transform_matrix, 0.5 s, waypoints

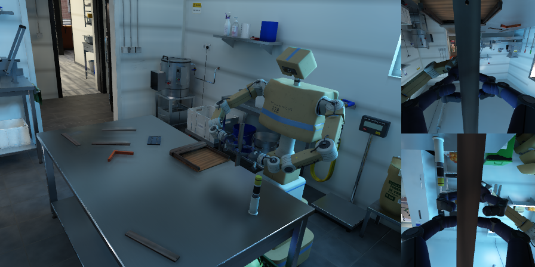R 448 8 227, 2 100 1, -100 2 -1, 26, tips 0 -23 129, 0 19 130. L 448 -6 208, 13 -99 4, 99 13 -1, 42, tips 0 31 130, 0 -28 130. Base. Camera 1592 1071 894, -58 -73 -37, -80 60 7
right matrix: 0.008 -1.000 0.017 0.448 0.007 0.017 1.000 0.008 -1.000 -0.008 0.007 0.227; gripper: 0.026; thumb: 0.000 -0.023 0.129; index: 0.000 0.019 0.130
left matrix: -0.003 0.992 0.127 0.448 -0.045 0.126 -0.991 -0.006 -0.999 -0.009 0.044 0.208; gripper: 0.042; thumb: 0.000 0.031 0.130; index: 0.000 -0.028 0.130
base: 0.000 0.000 0.000

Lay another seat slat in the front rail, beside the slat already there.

right matrix: 0.008 -1.000 0.017 0.448 0.007 0.017 1.000 0.007 -1.000 -0.008 0.007 0.227; gripper: 0.011; thumb: 0.000 -0.015 0.126; index: 0.000 0.006 0.124
left matrix: -0.006 0.992 0.127 0.446 -0.026 0.126 -0.992 0.018 -1.000 -0.009 0.025 0.206; gripper: 0.044; index: 0.000 -0.030 0.130
